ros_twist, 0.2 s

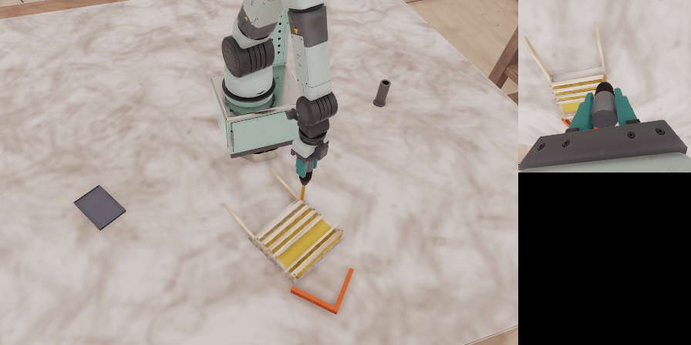R 303 46 193, -1 0 -100, -45 89 0, 36. Camera 901 -280 1010, -59 19 -78, 30 95 0

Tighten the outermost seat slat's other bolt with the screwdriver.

twist: {linear: {x: 0.000, y: 0.000, z: 0.000}, angular: {x: 0.00, y: 0.00, z: 0.00}}
gripper: {position: 0.000}
